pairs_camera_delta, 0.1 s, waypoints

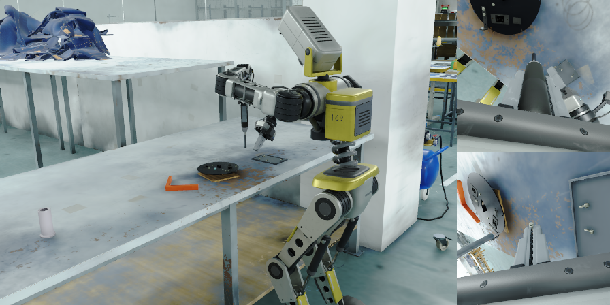R 131 -19 2174, -45 87 -22, 54 46 71, 2. L 73 -153 2072, 4 96 28, 14 -28 95, 30. Base. Camera 649, -3 -96 -27

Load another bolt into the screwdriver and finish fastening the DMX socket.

R: position x=-9 y=+2 z=-11 rotation rx=+8.6 ry=-27.4 rz=+14.7 grip=-2 | L: position x=+0 y=-1 z=+0 rotation rx=+0.0 ry=+0.3 rz=+0.4 grip=-10 | base forward=+0 left=+0 turn_left=+0.0
